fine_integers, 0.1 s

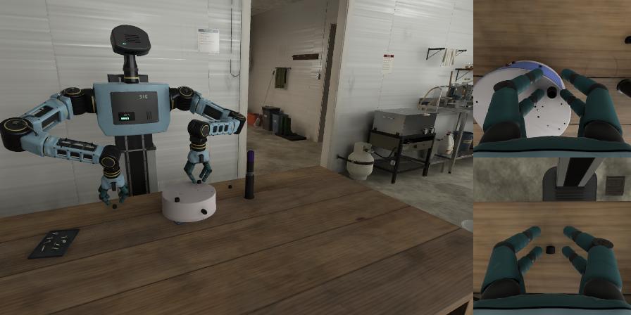R 277 -133 798, -38 -1 -93, -1 100 -1, 33, tips 19 -24 131, 19 25 131, -19 24 131, -19 -24 131. L 371 199 872, -12 0 -99, -1 100 0, 26, tips 19 21 131, 19 -21 131, -19 -21 131, -19 21 131. Base. Camera 1442 -149 1320, -85 42 -30, 44 90 2
27681,-13274,79843,135,-27560,145,3265,1876,-2434,13140,1857,2451,13126,-1857,2432,13127,-1857,-2432,13128,37073,19868,87190,91,-30180,30,2595,1853,2107,13148,1857,-2108,13128,-1857,-2058,13094,-1857,2111,13093,0,0,0

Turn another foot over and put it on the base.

27443,-13222,79755,147,-29649,64,3267,1876,-2453,13137,1857,2471,13120,-1857,2476,13125,-1857,-2475,13126,37076,19864,87195,88,-30184,29,2594,1853,2041,13146,1857,-2119,13122,-1857,-2031,13121,-1857,2133,13094,-4,1,0
